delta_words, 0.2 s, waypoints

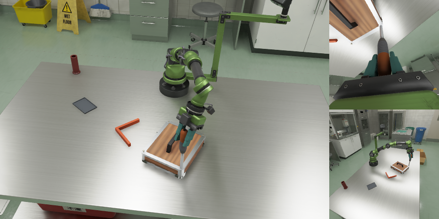R 92 867 858, -29 91 -28, 69 0 -72, 33. Camera 1092, 2 64 77, 100 -3 0

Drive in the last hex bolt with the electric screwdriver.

R away 2 tipaway 0 close 10
